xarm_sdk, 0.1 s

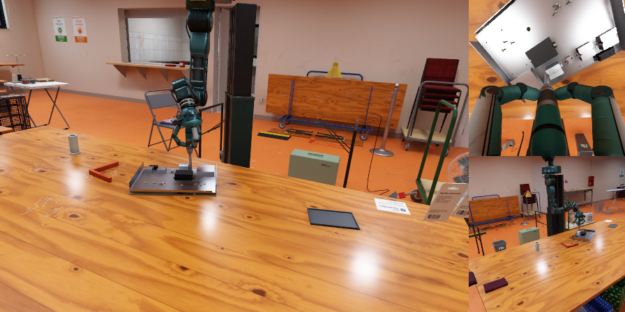R 147 358 126, -1 2 -100, 36 -93 -2, 24, tips 0 -20 136, 18 11 136, -17 10 136. Base. Camera 199 1485 494, -19 -92 -34, -98 19 5
arm.set_servo_cartesian([147.5, 358.1, 125.8, -179.0, 0.3, 21.0])
arm.set_gripper_position(138)
arm.move_thumb(0.0, -20.4, 135.8)
arm.move_index(18.5, 10.7, 136.0)
arm.move_middle(-16.5, 9.5, 135.7)
base.move(0.0, 0.0, 0.0)

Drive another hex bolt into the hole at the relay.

arm.set_servo_cartesian([146.1, 358.3, 127.8, -178.9, 0.2, 21.0])
arm.set_gripper_position(52)
arm.move_thumb(0.0, -4.4, 124.8)
arm.move_index(2.5, -6.3, 119.9)
arm.move_middle(-6.5, -6.5, 125.7)
base.move(-0.1, 0.0, 0.0)
